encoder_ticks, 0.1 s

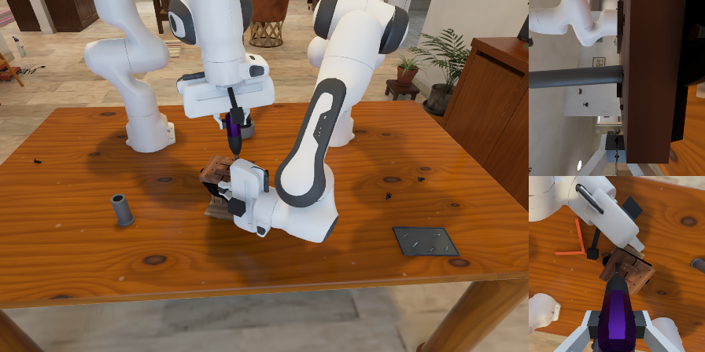R joints 16 -2 22 123 6 58 24, 474 -22 314, -4 6 -100, 19 -98 -7, 32. L joints 11 47 12 99 75 90 -54, 525 -51 152, -53 -85 0, 0 0 -100, 2. Camera 1118 3 669, -78 6 -63, 7 100 1
2226,2029,2302,3452,2113,2703,2323,32,2174,2583,2190,3177,2900,3069,1430,2

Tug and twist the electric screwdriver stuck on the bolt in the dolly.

2225,2028,2301,3452,2118,2705,2319,22,2174,2583,2190,3177,2900,3069,1431,0
